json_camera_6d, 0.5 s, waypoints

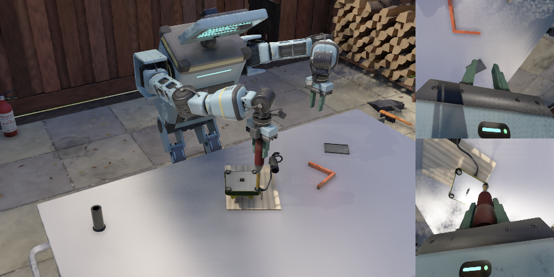R 191 49 1666, 0 86 52, 66 39 -64, 36. L 464 -137 1959, 0 86 52, -60 -41 69, 34. Base. Camera 1170, 0 -86 -52
{"right": {"position": [0.191, 0.049, 1.666], "rotation": [0.749, -0.345, 0.566, 0.663, 0.386, -0.642], "gripper": 0.036}, "left": {"position": [0.464, -0.137, 1.959], "rotation": [-0.799, 0.312, -0.514, -0.601, -0.411, 0.685], "gripper": 0.034}, "base": [0.000, 0.000, 0.000]}

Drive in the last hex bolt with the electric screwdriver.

{"right": {"position": [0.190, 0.047, 1.669], "rotation": [0.579, -0.435, 0.690, 0.815, 0.290, -0.501], "gripper": 0.001}, "left": {"position": [0.464, -0.137, 1.959], "rotation": [-0.799, 0.312, -0.514, -0.601, -0.411, 0.685], "gripper": 0.034}, "base": [0.000, 0.000, 0.000]}
